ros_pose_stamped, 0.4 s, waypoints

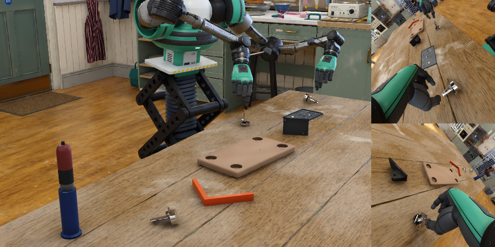R 486 -112 97, 0 0 -100, 77 -64 0, 16, tips 15 25 124, 15 68 125, 7 44 74, -10 40 66, -22 39 60. L 476 354 75, -8 -2 -100, -35 94 1, 15, tips 15 -26 124, 15 -68 125, 6 -43 74, -10 -40 66, -21 -39 59. Base. Camera 1716 -1441 594, -73 61 -31, 65 76 -1
right_pose: {position: {x: 0.4858, y: -0.1119, z: 0.0972}, orientation: {x: -0.906, y: -0.424, z: 0.002, w: 0.002}}
right_gripper: {position: 0.0157}
right_thumb: {thumb_x: 0.0152, thumb_y: 0.0251, thumb_z: 0.1241}
right_index: {index_x: 0.0149, index_y: 0.0680, index_z: 0.1252}
right_middle: {middle_x: 0.0066, middle_y: 0.0437, middle_z: 0.0742}
right_ring: {ring_x: -0.0097, ring_y: 0.0403, ring_z: 0.0660}
right_little: {little_x: -0.0217, little_y: 0.0392, little_z: 0.0596}
left_pose: {position: {x: 0.4760, y: 0.3541, z: 0.0747}, orientation: {x: 0.179, y: -0.983, z: 0.003, w: 0.042}}
left_gripper: {position: 0.0151}
left_thumb: {thumb_x: 0.0150, thumb_y: -0.0256, thumb_z: 0.1241}
left_index: {index_x: 0.0154, index_y: -0.0679, index_z: 0.1252}
left_middle: {middle_x: 0.0065, middle_y: -0.0435, middle_z: 0.0744}
left_ring: {ring_x: -0.0097, ring_y: -0.0399, ring_z: 0.0661}
left_little: {little_x: -0.0213, little_y: -0.0390, little_z: 0.0594}
base: {forward: 0.0000, left: 0.0000, turn_left: 0.000}

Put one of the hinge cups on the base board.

right_pose: {position: {x: 0.4803, y: -0.1110, z: 0.0513}, orientation: {x: -0.892, y: -0.452, z: 0.002, w: -0.003}}
right_gripper: {position: 0.0156}
right_thumb: {thumb_x: 0.0154, thumb_y: 0.0249, thumb_z: 0.1242}
right_index: {index_x: 0.0155, index_y: 0.0682, index_z: 0.1253}
right_middle: {middle_x: 0.0066, middle_y: 0.0437, middle_z: 0.0743}
right_ring: {ring_x: -0.0097, ring_y: 0.0403, ring_z: 0.0661}
right_little: {little_x: -0.0215, little_y: 0.0393, little_z: 0.0596}
left_pose: {position: {x: 0.4760, y: 0.3540, z: 0.0748}, orientation: {x: 0.179, y: -0.983, z: 0.003, w: 0.042}}
left_gripper: {position: 0.0153}
left_thumb: {thumb_x: 0.0156, thumb_y: -0.0254, thumb_z: 0.1243}
left_index: {index_x: 0.0153, index_y: -0.0679, index_z: 0.1250}
left_middle: {middle_x: 0.0064, middle_y: -0.0435, middle_z: 0.0746}
left_ring: {ring_x: -0.0097, ring_y: -0.0400, ring_z: 0.0663}
left_little: {little_x: -0.0209, little_y: -0.0391, little_z: 0.0593}
